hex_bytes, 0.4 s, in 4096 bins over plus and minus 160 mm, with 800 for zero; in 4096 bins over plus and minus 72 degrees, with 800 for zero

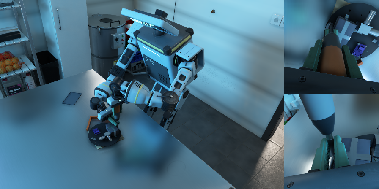R -111 1039 1068, 75 25 -61, -63 -2 -78, 10. L -107 943 1066, -1 100 -1, -78 -1 -63, 34. Base. Camera 1113, 3 60 80, 100 -5 0

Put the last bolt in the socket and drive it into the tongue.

800800800800800800FF2800800800800800800FFF800800800
